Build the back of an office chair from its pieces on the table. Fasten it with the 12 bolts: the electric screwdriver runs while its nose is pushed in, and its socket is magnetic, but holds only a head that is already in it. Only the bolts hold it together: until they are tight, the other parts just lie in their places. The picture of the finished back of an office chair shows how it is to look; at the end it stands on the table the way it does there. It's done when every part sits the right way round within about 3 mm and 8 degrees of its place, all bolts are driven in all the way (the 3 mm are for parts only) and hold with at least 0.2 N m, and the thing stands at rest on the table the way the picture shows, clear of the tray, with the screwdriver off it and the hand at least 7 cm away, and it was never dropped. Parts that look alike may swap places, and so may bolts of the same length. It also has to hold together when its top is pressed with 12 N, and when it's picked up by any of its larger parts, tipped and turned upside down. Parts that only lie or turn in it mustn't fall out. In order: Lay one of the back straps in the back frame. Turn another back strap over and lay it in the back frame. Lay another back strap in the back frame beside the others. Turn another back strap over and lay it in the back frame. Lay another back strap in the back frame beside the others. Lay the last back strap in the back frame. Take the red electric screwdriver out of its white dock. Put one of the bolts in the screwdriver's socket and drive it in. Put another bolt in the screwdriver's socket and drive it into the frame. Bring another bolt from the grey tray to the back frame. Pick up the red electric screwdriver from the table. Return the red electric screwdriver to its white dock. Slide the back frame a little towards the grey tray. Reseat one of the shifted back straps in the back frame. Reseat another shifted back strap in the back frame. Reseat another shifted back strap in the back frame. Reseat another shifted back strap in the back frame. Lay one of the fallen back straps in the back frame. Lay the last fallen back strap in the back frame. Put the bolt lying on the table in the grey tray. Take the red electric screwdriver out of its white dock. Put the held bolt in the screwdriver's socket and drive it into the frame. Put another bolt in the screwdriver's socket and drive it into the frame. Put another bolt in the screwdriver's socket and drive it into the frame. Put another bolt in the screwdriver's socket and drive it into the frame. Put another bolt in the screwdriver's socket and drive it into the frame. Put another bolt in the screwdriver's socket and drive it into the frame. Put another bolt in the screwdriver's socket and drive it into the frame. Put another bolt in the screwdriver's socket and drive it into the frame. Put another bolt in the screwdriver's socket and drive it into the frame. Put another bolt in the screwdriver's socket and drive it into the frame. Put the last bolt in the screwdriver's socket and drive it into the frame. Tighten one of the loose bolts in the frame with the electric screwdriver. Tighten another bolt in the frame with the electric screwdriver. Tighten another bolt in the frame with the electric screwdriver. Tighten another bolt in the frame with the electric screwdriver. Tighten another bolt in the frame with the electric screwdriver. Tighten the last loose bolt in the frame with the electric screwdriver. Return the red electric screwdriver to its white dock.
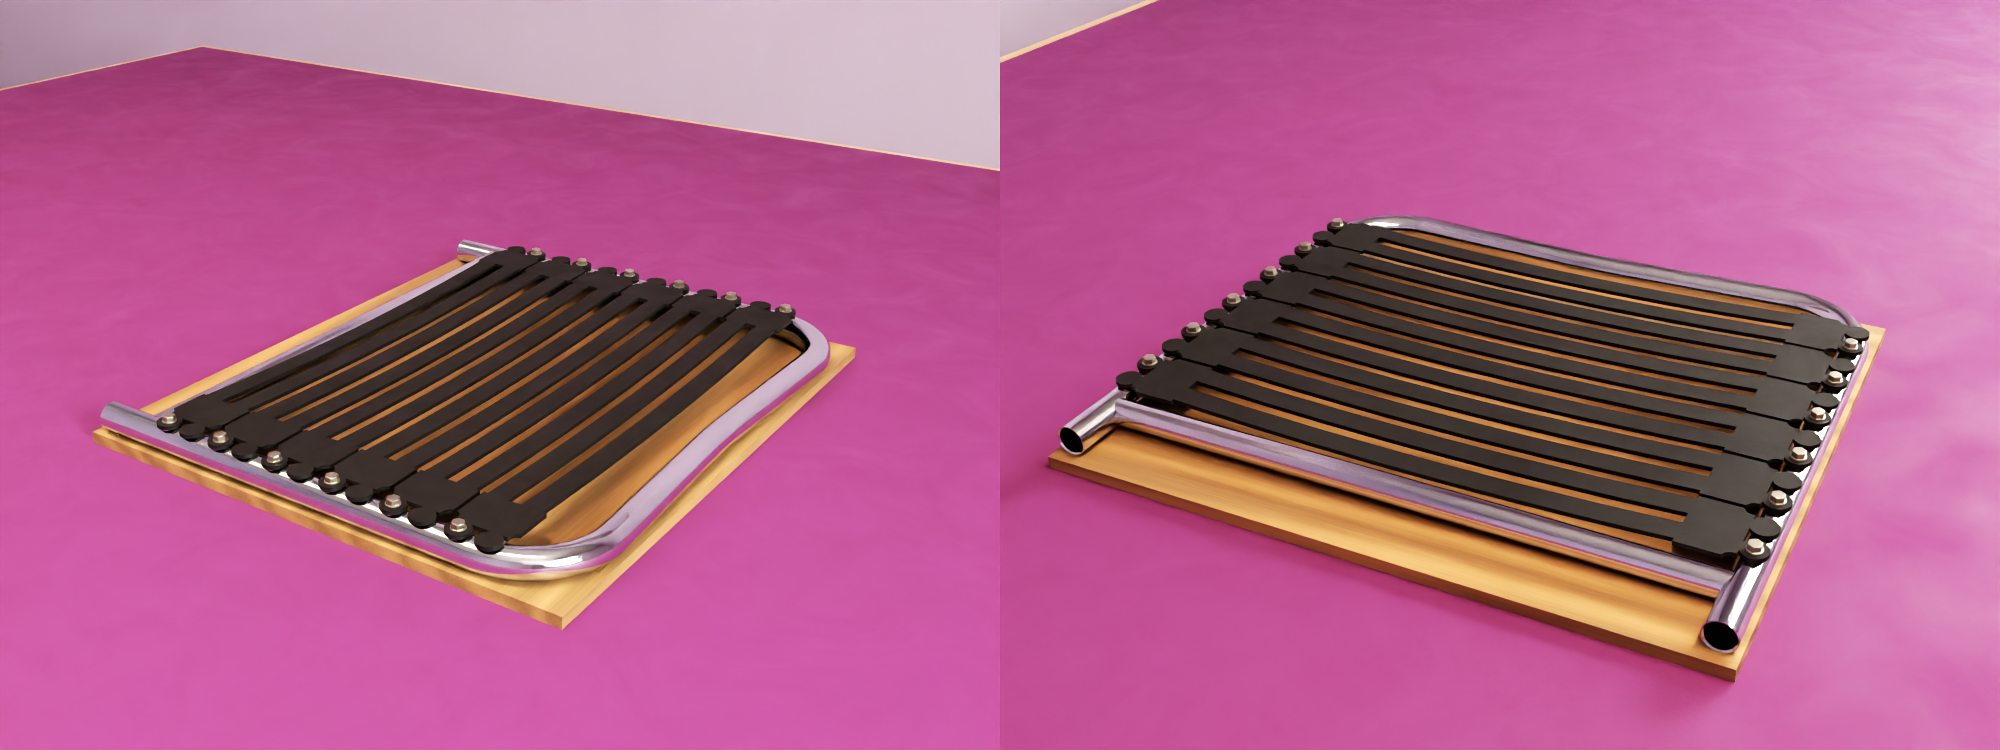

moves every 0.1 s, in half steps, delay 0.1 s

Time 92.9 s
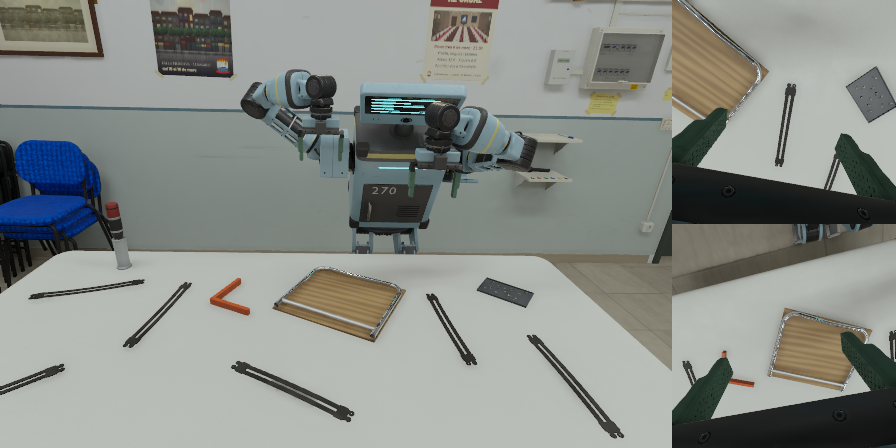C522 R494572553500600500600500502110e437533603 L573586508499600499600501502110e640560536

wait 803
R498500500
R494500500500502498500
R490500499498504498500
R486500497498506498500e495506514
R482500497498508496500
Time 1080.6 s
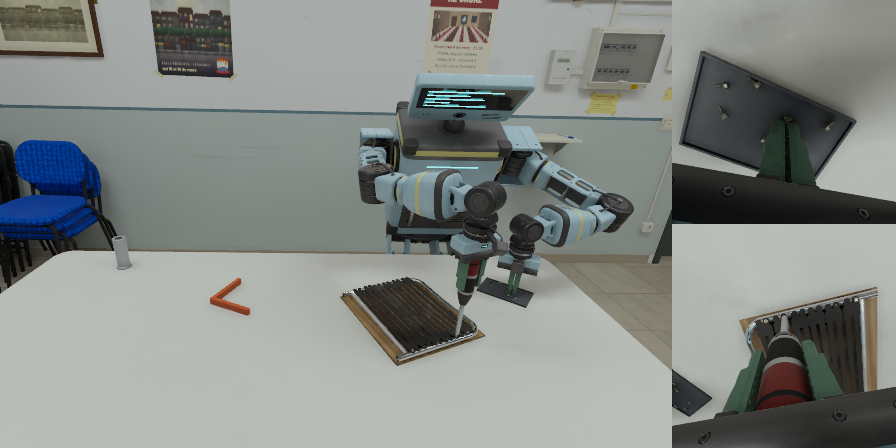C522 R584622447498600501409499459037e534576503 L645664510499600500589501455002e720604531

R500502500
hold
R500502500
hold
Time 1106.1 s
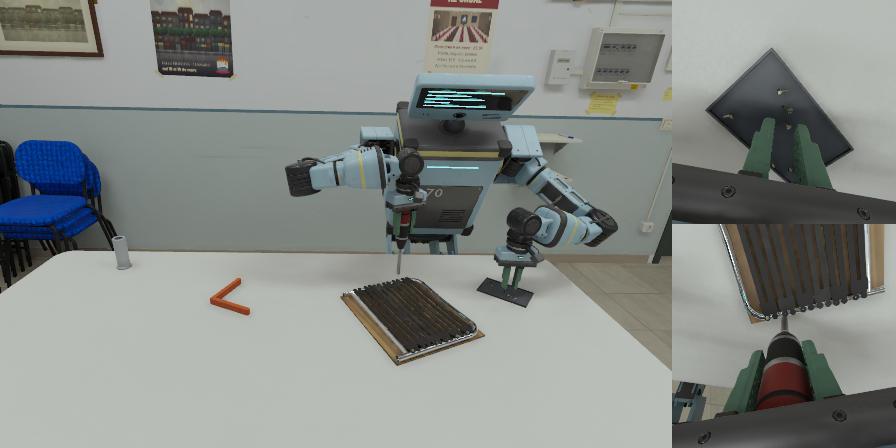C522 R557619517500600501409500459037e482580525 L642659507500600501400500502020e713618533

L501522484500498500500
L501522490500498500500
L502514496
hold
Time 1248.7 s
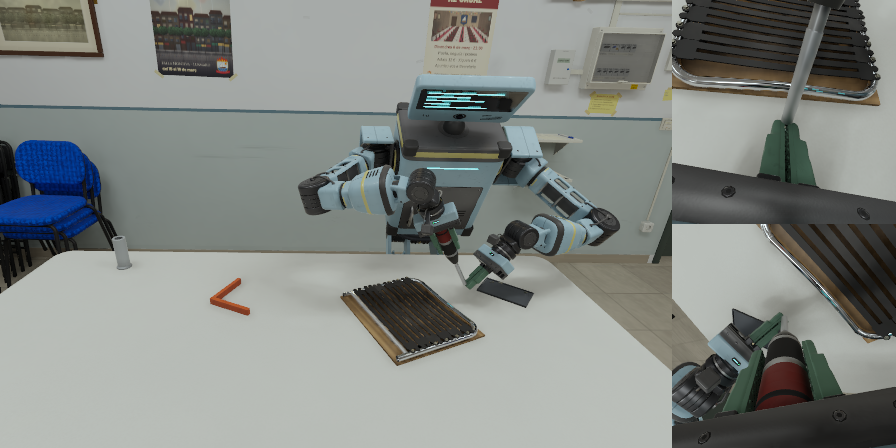C522 R585619491548587513414543529037e493590518 L605652497432570481472500596002e715618534

R500498500514530503500
R502498500498498498500
hold
R500498500496498498500
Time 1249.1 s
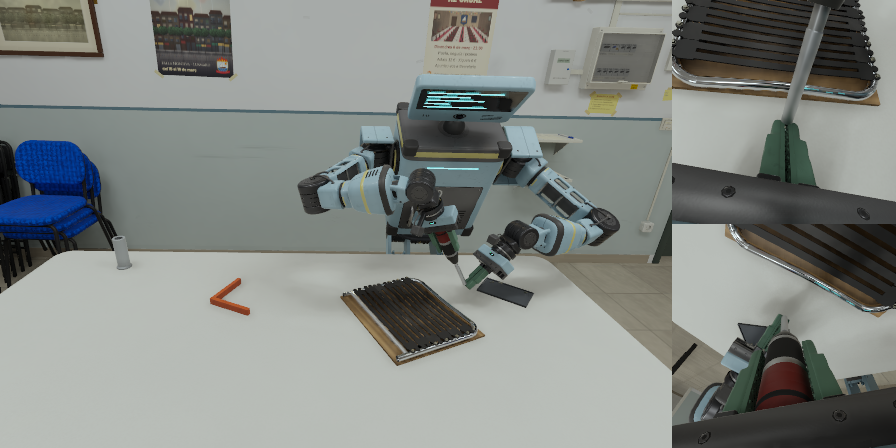C522 R585619491548587514420536548037e492590518 L605652497432570481472500596002e715618534

hold
hold
hold
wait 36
L498502500500500500514
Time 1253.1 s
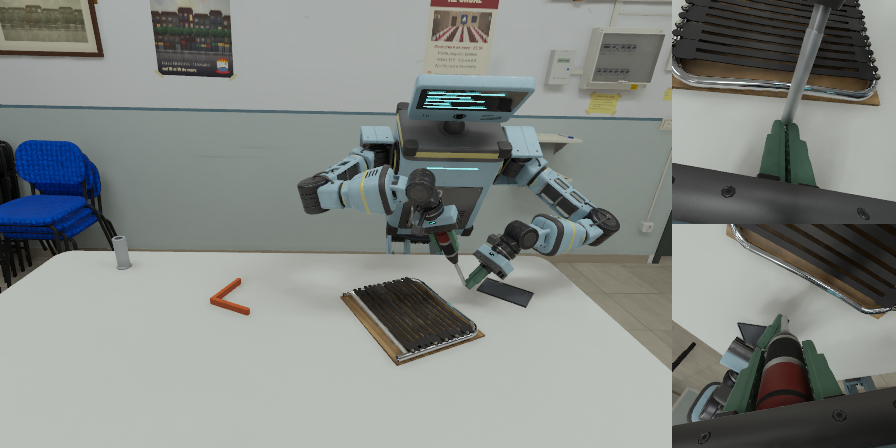C522 R585619491548587513420537547037e492590518 L605653497432570481472500596002e715618534

L498502500500500500508
hold
R500498500 L502500500
hold
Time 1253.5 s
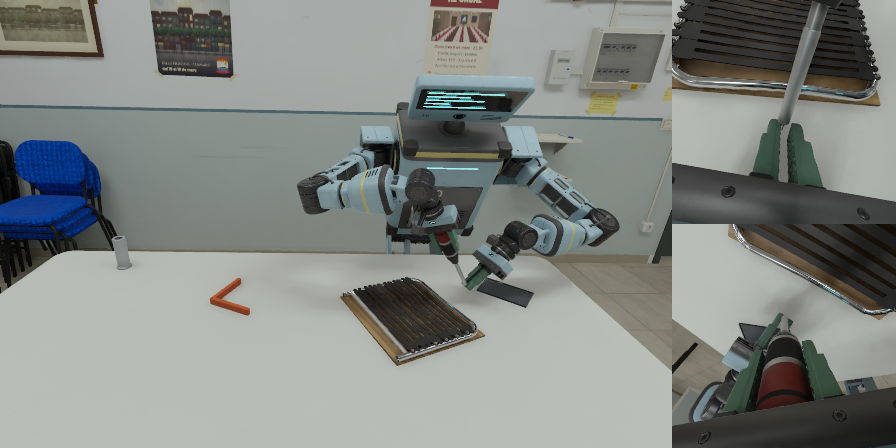C522 R585619491548587512420538547037e492590518 L604653497432570481473500596009e714618534

R498494500
R494492500500498500500 L502502502
R482488505496494502500 L511506507500502496500
R469486511493488507500 L523506512499504488491
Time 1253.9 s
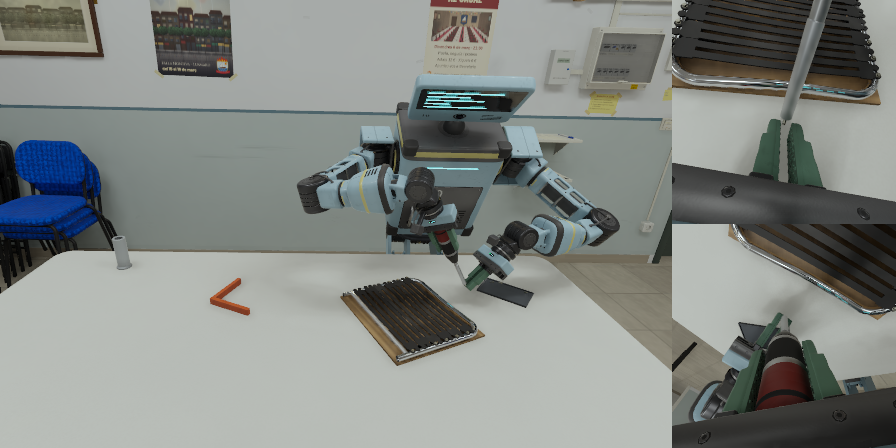C522 R584619491548587513419538546037e492589518 L605653498432571481473500596009e715618534

R449488518485478511500 L536504523498508478500
R434492525479466516500 L549504534497514468500
R420496534478456522500e462474529 L568506545498520456500
R413498543476450528500 L583508554502522446500
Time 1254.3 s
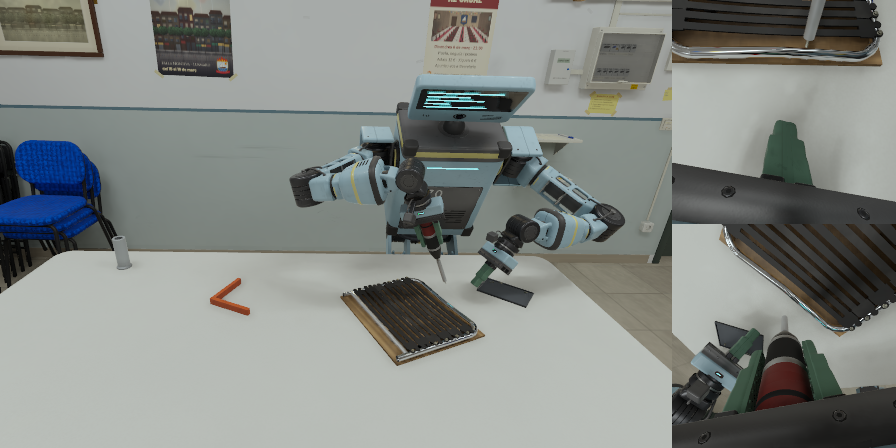C522 R571617495536593509409533523037e486586522 L614654504446583485481506598000e718614534

R409502547478446530500 L587508559504524444500
R407504548482444530500 L585508561506528445500e501462482
R417506541486450527500 L577508556506526451500
R429508536490458523500 L566510547507522457500
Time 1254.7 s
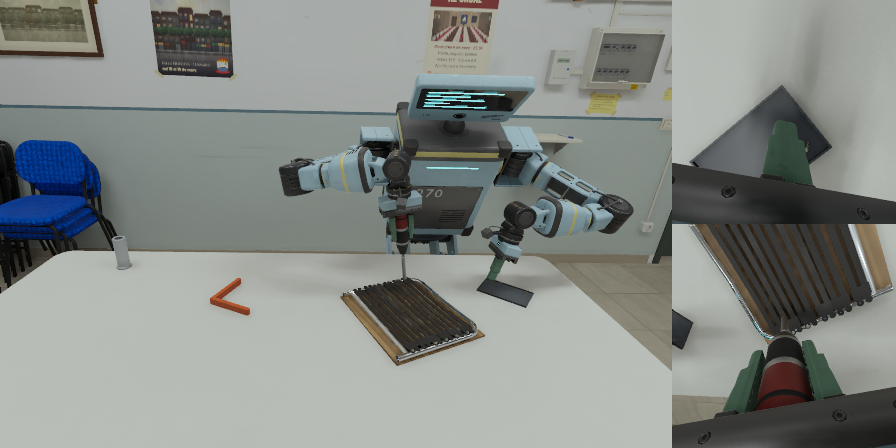C522 R552617505513599504403513480037e477581530 L632656516481598494503507600000e720605531

R450508526495468516500 L549510534508516469500
R469506517499480512500 L530506522504510480500
R485502507498490506500 L515504511503504490500
L504502504502502496500
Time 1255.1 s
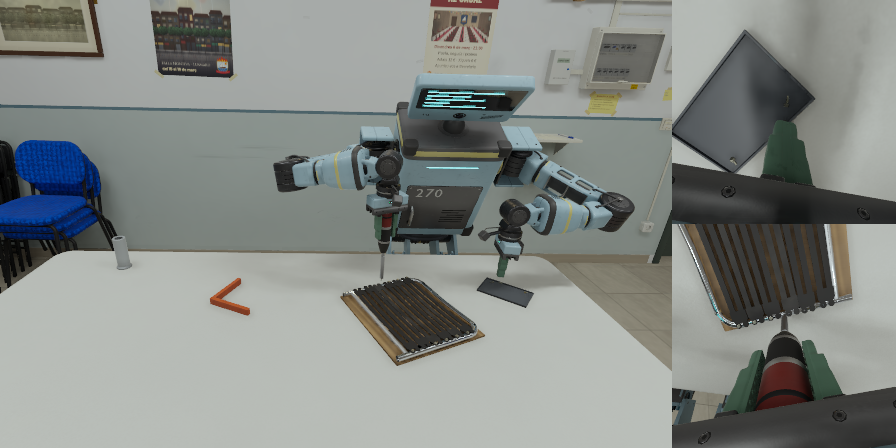C522 R542619510501600501408501460037e472581536 L641658523500600499514501599000e719603529

R500498500500500500500
hold
hold
hold
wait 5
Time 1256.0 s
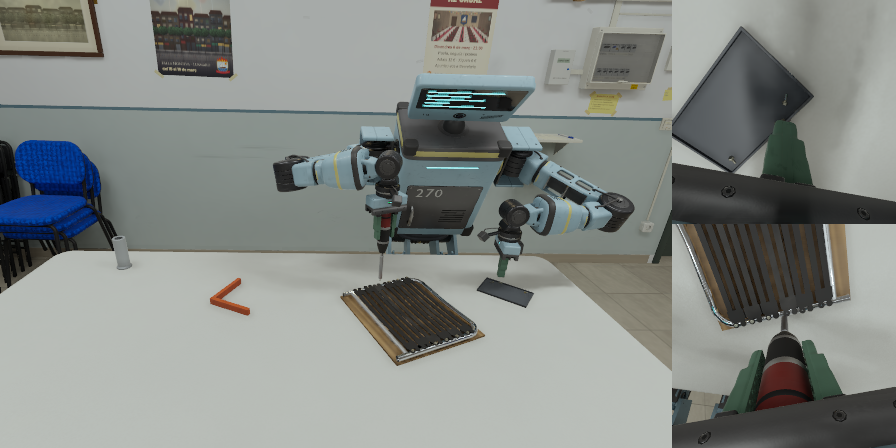C522 R542619510501600501409501459037e471581537 L642658523501600500515500599000e718603529

hold
hold
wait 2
L498502500
L492504501
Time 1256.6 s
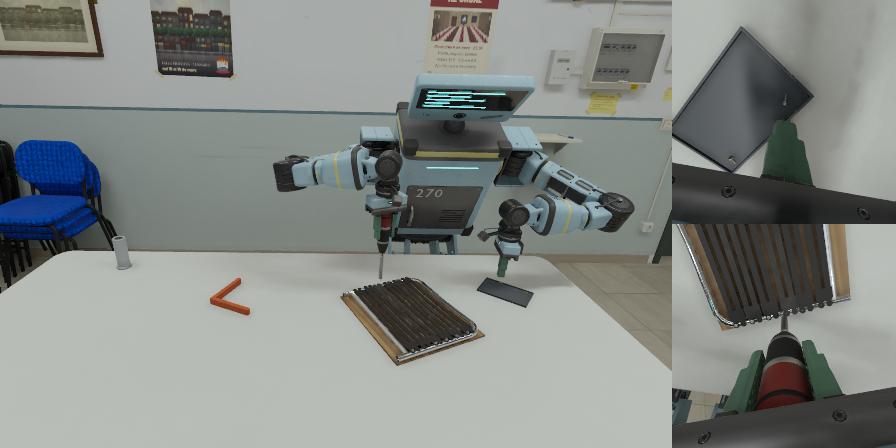C522 R542619510501600501409501459037e471581537 L642658523501600500515500599000e718603529

L484508503
L478514504
L480516504
L486516501500500502500
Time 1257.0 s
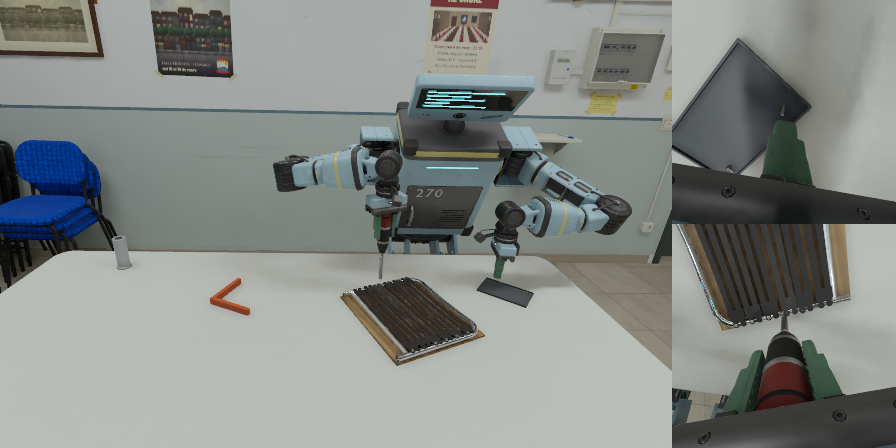C522 R542619510501600501409501459037e471581537 L639660524501600500515500599000e715605527

L490514501
L496510500
hold
L502502500
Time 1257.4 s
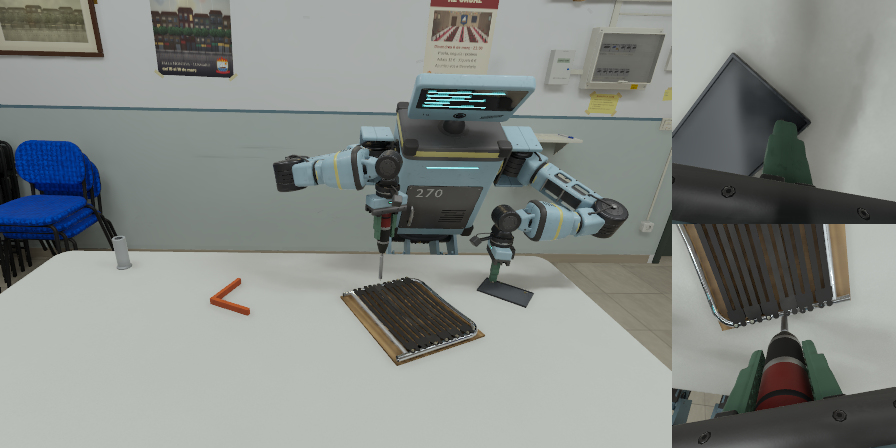C522 R542619510501600501409501459037e471581537 L636662524500600500515500599000e713607527

L502502496
L501502492
L499504486
L497504482
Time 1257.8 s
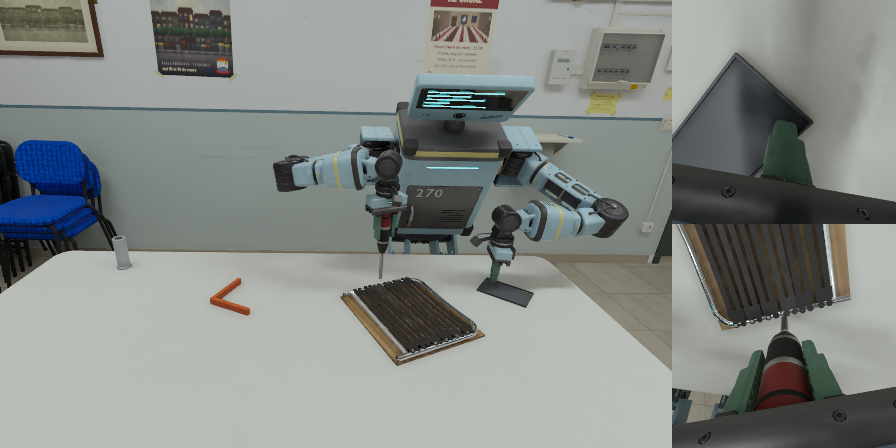C522 R542619510501600501409501459037e471581537 L636662523500600500515500599000e714607527

L498504480
L498504480
L499504482
L499502486
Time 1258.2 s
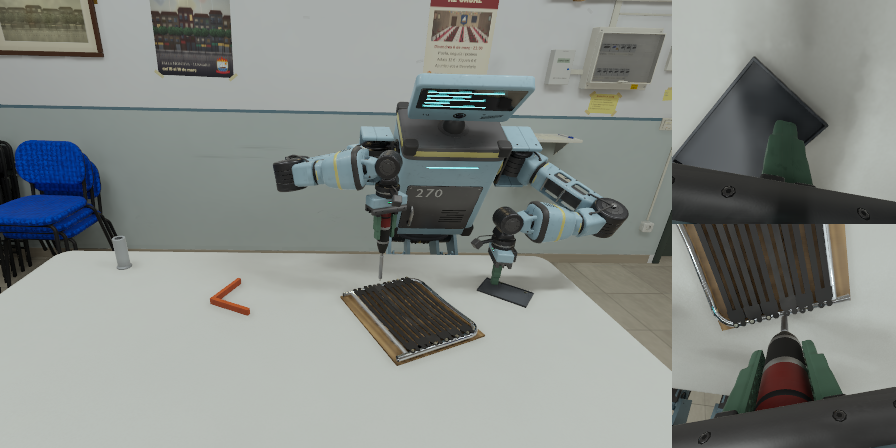C522 R542619510501600501409501459037e471581537 L636663519500600500515500599000e713606526

L499500490500498500500
L500496494
L498490498500486500514
L496486502500466500509e498496496
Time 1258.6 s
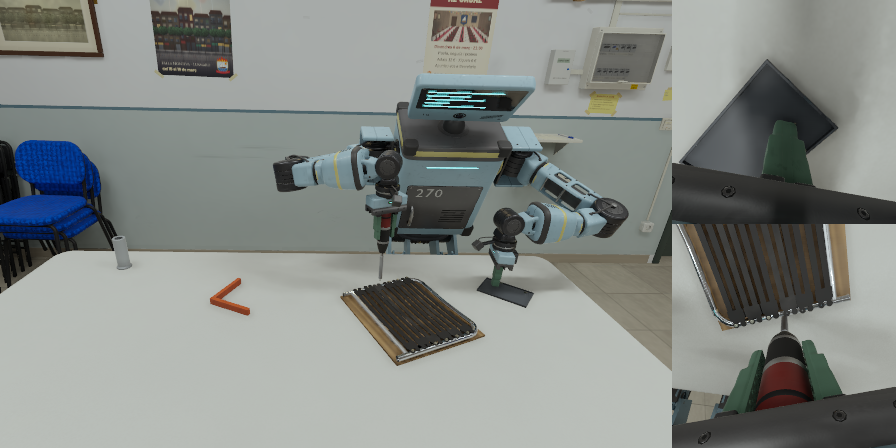C522 R542619510501600501409501459037e471581537 L635662517500600500514500599000e712606525

L496488506500444500500
L496492506500424500500
L494496506500410500500
L494498506500402498500
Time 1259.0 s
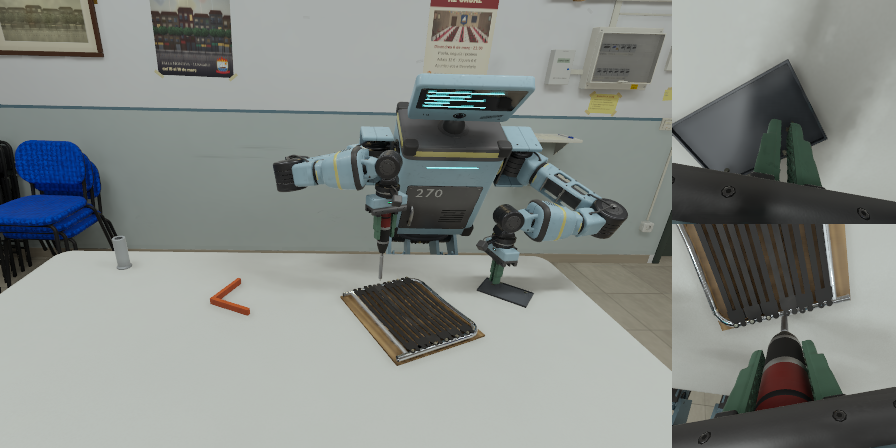C522 R542619510501600501409501459037e471581537 L635660518500600500474500596008e712607525

L494498506500402500500
L494496506500402500500e495520508
L494496506500404500500
L493496507500404500500
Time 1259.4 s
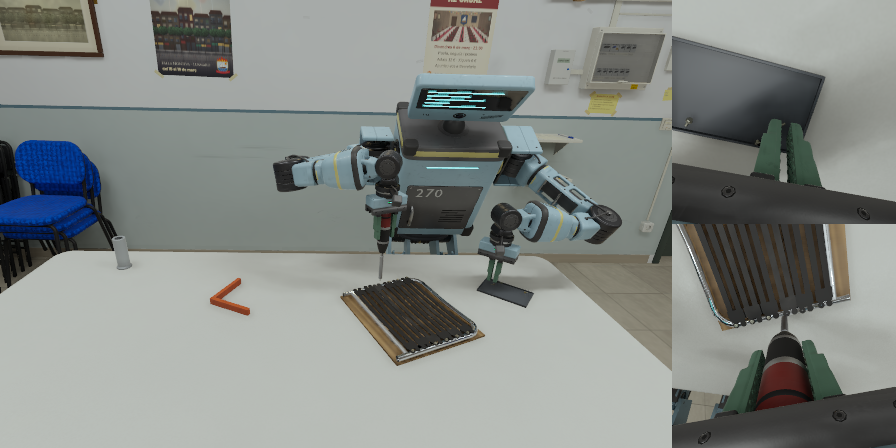C522 R542619510501600501409501459037e471580537 L634659520500600501415499552008e710613527

L495498508500402500500
L494496506500402500500e489522507
L494496506500402498500e492504495
L494496504500402498500e495486486
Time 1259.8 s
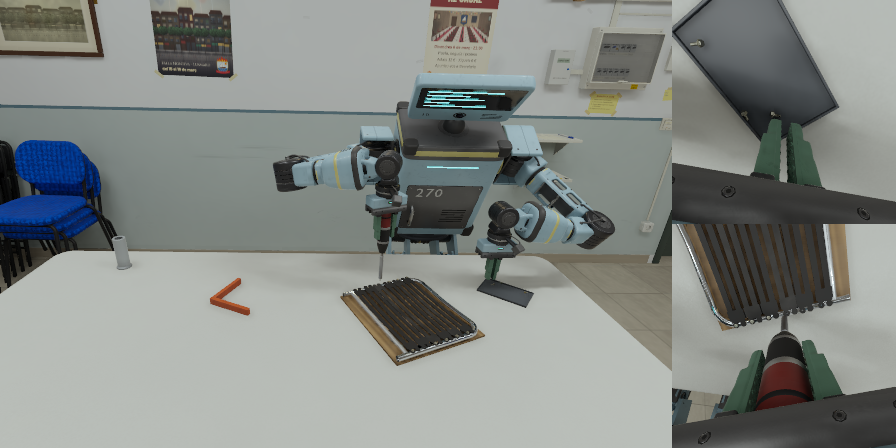C522 R542619510501600501409501459037e471580537 L632658522499600501402499481008e708618529

L494498504500404500500e499476482
L494498504500408500500e499486488
L496498504500424500500
L498498504500446500500
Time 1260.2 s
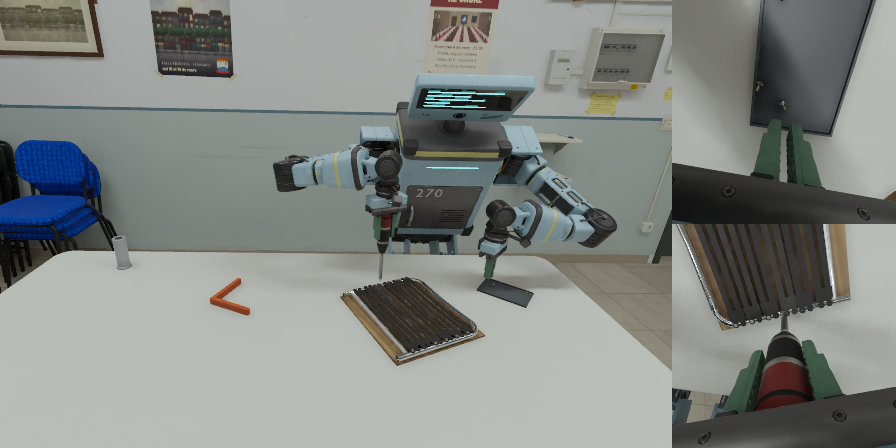C522 R542619510501600501409501459037e471581537 L630658523499600500440500420008e707615526

L500500504500470500500
L498500502500488500500
hold
hold
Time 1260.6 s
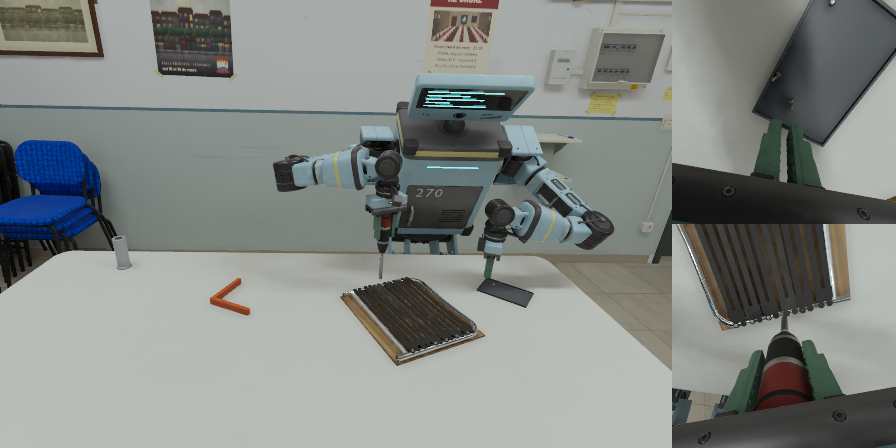C522 R542619510501600501409501459037e471580537 L630657523499600500463500407008e706618527

hold
L502500500
hold
hold
hold
